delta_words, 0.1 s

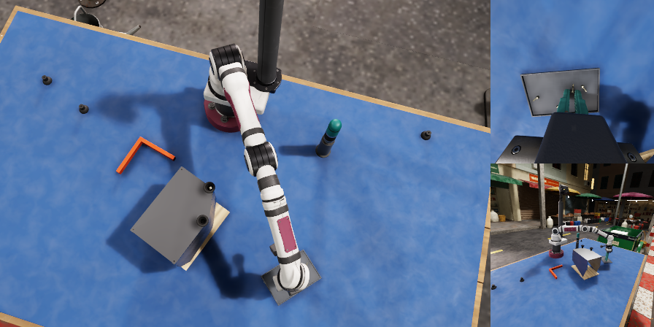R 103 1292 57, 0 100 0, -93 0 -36, 9. Camera 1307, -1 95 30, 100 1 0

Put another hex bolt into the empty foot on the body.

R close 3
